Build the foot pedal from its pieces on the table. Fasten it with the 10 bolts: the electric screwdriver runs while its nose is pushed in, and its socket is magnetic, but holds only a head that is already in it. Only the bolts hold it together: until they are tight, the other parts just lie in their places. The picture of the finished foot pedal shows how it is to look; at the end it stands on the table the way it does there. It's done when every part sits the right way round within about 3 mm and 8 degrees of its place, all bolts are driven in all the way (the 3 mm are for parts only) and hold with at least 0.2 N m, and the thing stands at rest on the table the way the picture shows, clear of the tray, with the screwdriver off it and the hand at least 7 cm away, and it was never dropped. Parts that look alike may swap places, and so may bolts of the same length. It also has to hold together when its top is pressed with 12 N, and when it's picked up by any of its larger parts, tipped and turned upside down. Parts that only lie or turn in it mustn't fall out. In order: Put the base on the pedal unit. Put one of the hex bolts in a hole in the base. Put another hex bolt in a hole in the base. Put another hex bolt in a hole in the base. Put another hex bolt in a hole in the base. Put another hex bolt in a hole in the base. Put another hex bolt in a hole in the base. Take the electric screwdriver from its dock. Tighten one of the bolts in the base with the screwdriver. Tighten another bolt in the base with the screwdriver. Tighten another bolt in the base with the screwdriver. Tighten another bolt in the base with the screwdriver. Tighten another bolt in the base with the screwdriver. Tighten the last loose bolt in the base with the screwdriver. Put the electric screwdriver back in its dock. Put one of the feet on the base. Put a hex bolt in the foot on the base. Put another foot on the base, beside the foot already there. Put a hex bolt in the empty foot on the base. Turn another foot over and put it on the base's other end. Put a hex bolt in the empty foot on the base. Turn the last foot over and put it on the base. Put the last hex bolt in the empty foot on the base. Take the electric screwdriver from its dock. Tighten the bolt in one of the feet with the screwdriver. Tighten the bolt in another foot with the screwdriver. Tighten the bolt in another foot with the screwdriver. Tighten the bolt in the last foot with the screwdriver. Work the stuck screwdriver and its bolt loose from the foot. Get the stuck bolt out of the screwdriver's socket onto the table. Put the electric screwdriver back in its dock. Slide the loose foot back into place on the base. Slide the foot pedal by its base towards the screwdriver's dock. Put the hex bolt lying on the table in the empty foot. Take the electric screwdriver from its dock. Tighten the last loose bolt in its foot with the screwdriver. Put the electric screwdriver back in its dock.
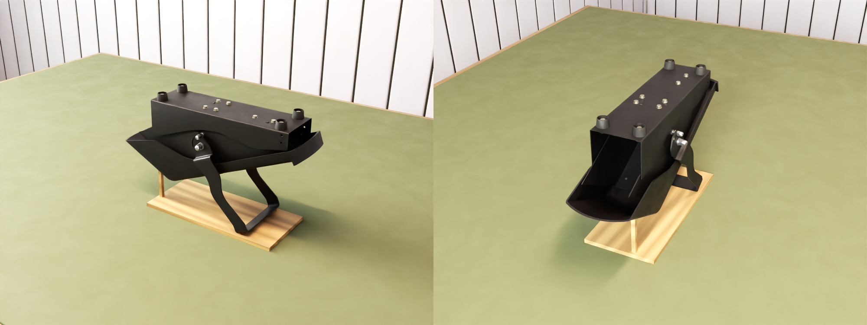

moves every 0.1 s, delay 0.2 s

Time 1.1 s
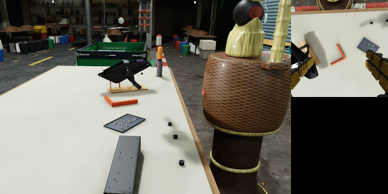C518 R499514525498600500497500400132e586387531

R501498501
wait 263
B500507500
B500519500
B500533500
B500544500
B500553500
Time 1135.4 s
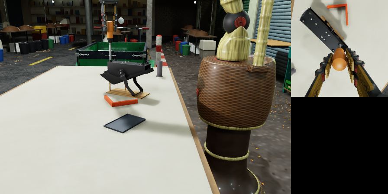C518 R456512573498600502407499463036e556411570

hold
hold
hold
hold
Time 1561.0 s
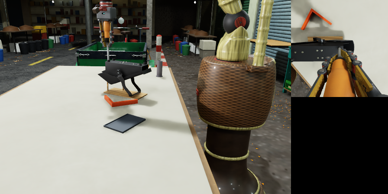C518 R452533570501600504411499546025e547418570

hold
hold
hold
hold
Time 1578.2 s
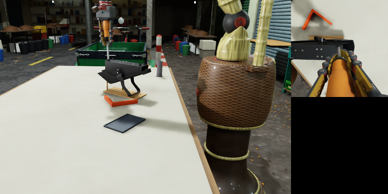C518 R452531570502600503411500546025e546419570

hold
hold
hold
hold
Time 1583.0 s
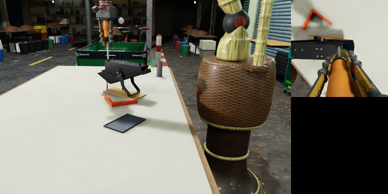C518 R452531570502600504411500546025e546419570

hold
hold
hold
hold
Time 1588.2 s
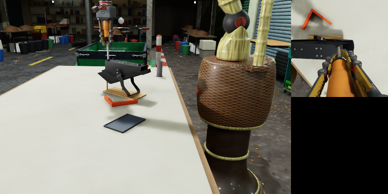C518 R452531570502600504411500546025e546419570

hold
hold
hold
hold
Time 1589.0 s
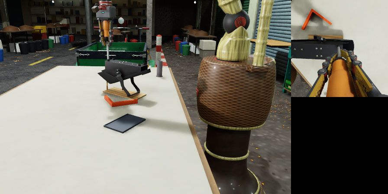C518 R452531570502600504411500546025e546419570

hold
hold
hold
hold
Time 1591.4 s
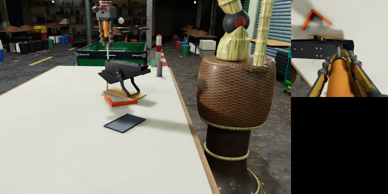C518 R452531570502600504411500546025e546419570

hold
hold
hold
hold
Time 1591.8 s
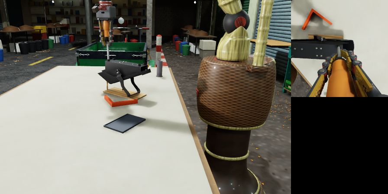C518 R452531570502600504411500546025e546419570

hold
hold
hold
hold
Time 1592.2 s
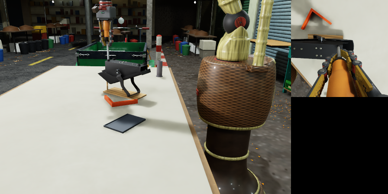C518 R452531570502600504411500546025e546418569

hold
hold
hold
hold
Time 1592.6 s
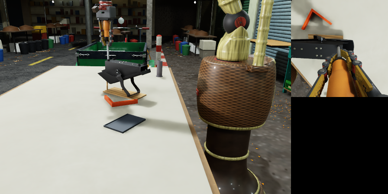C518 R452531570502600504411500546025e546419570

hold
hold
hold
hold
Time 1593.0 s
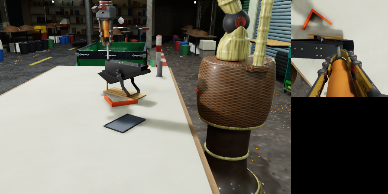C518 R452531570502600504411500546025e546419570

hold
hold
hold
hold
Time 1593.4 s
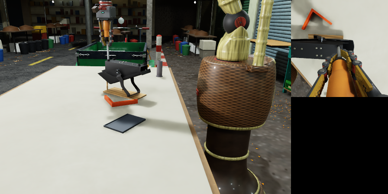C518 R452532571502600505411499546025e547418569

hold
hold
hold
hold
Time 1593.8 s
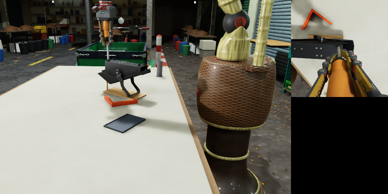C518 R452531570502600504411500546025e546419570

hold
hold
hold
hold
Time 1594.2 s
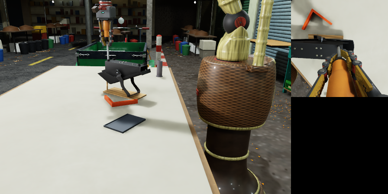C518 R452532570502600504411500546025e546419570

hold
hold
hold
hold
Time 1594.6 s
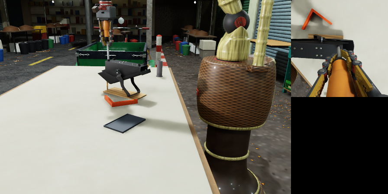C518 R452531570502600504411500546025e546419570

hold
hold
hold
hold
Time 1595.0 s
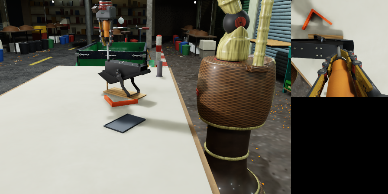C518 R452532570502600504411500546025e546419570

hold
hold
hold
hold
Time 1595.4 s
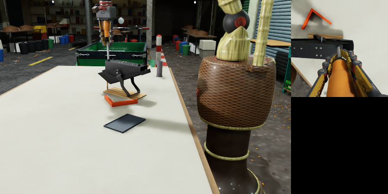C518 R452531570502600504411500546025e546418569

hold
hold
hold
hold
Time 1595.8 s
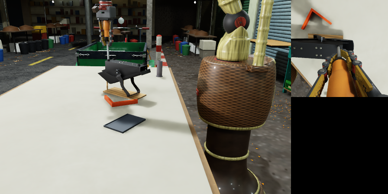C518 R452531570502600505411499546025e546418569

hold
hold
hold
hold
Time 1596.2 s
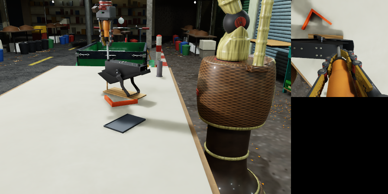C518 R452532570501600505411499546025e547418569

hold
hold
hold
hold
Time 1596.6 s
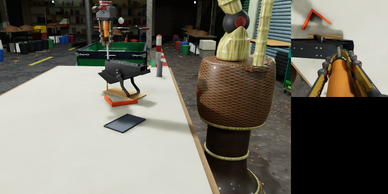C518 R452531570502600504411500546025e546418570

hold
hold
hold
hold
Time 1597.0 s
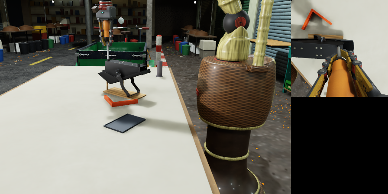C518 R452531570502600504411500546025e546419570

hold
hold
hold
hold
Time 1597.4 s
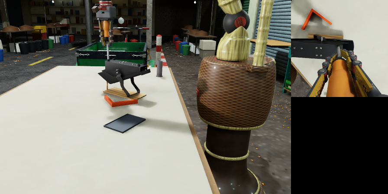C518 R452531570502600504411500546025e546419570

hold
hold
hold
hold
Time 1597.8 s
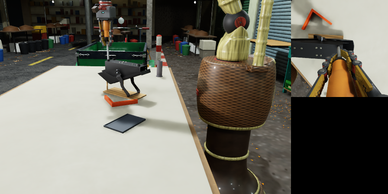C518 R452532570502600504411500546025e546419570

hold
hold
hold
hold
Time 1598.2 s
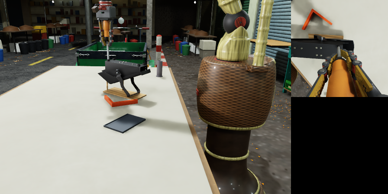C518 R452532570502600504411500546025e546419570

hold
hold
hold
hold
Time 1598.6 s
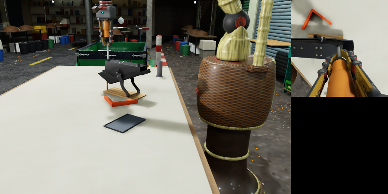C518 R452532570502600504411500546025e546419570

hold
hold
hold
hold
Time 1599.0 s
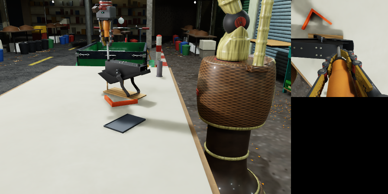C518 R452531570502600504411500546025e546419569

hold
hold
hold
hold
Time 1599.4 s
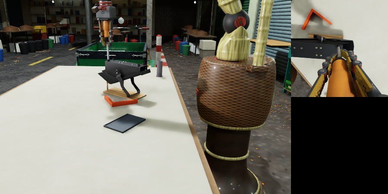C518 R452532570502600504411500546025e546419570

hold
hold
hold
hold
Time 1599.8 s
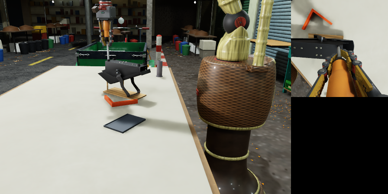C518 R452532570502600504411500546025e546419570

hold
hold
hold
hold
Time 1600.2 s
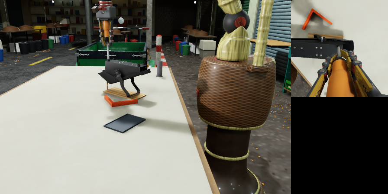C518 R452532570502600504411500546025e546419570

hold
hold
hold
hold
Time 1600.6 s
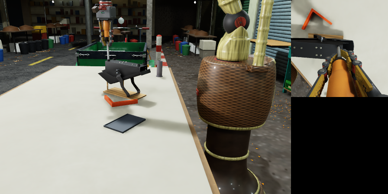C518 R452532571502600505411499546025e547418569

hold
hold
hold
hold
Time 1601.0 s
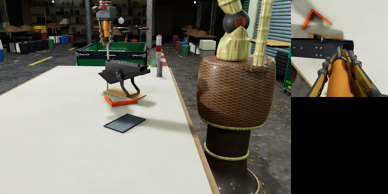C518 R452532570502600504411500546025e546419570

hold
hold
hold
hold
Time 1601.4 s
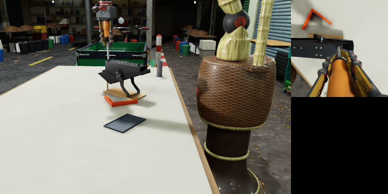C518 R452532570502600504411500546025e546419569

hold
hold
hold
hold
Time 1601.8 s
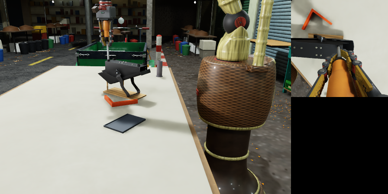C518 R452532570502600504411500546025e546419570

hold
hold
hold
hold
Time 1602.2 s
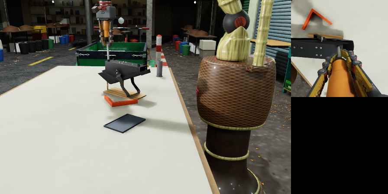C518 R452532570502600504411500546025e546419570

hold
hold
hold
hold
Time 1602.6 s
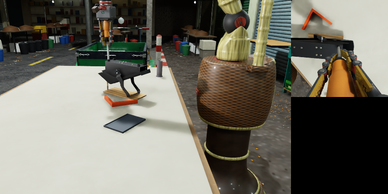C518 R452532570502600504411500546025e546419570

hold
hold
hold
hold
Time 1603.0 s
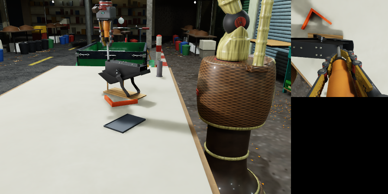C518 R452532570502600504411500546025e547418569

hold
hold
hold
hold
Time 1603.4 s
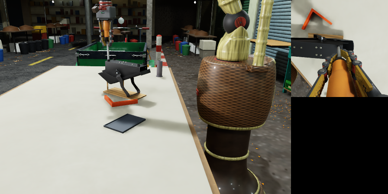C518 R452532570502600504411500546025e546419570

hold
hold
hold
hold
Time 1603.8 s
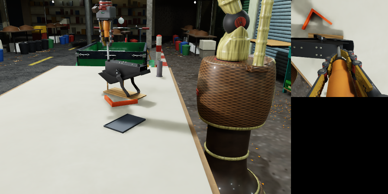C518 R452532570502600504411500546025e546419570

hold
hold
hold
hold
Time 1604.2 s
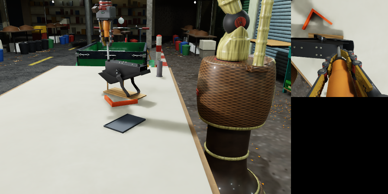C518 R452532570502600504411500546025e546419570

hold
hold
hold
hold
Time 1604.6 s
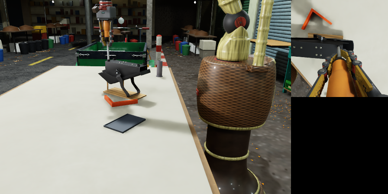C518 R452532570502600504411500546025e546418570

hold
hold
hold
hold
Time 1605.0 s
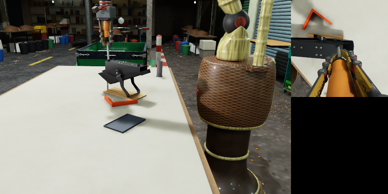C518 R452532570502600504411500546025e546419570

hold
hold
hold
hold
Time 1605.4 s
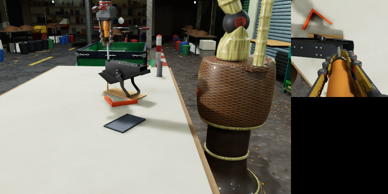C518 R452532570502600504411500546025e546419570

hold
hold
hold
hold
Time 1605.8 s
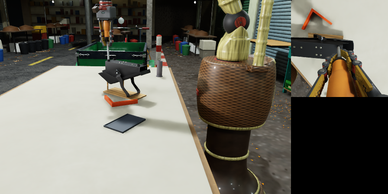C518 R452532570502600504411500546025e546419570

hold
hold
hold
hold
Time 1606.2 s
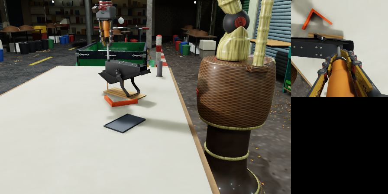C518 R452532570502600504411500546025e546419570

hold
hold
hold
hold
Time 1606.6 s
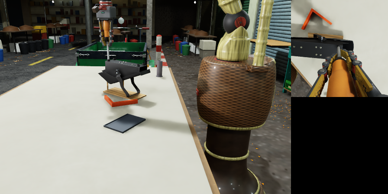C518 R452531570502600504411500546025e546419570

hold
hold
hold
hold
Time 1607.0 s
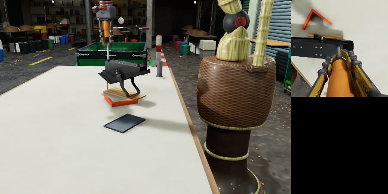C518 R452532570502600504411500546025e546419570

hold
hold
hold
hold
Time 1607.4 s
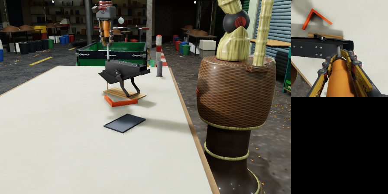C518 R452532570502600504411500546025e546419570

hold
hold
hold
hold
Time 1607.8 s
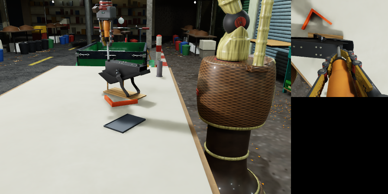C518 R452532570502600504411500546025e547418570

hold
hold
hold
hold
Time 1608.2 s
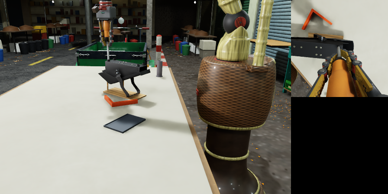C518 R452532570502600504411500546025e546418570

hold
hold
hold
hold
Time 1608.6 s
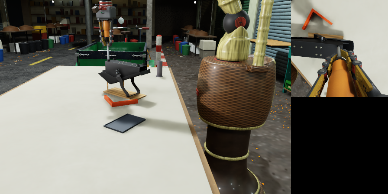C518 R452532570502600504411500546025e546419570

hold
hold
hold
hold
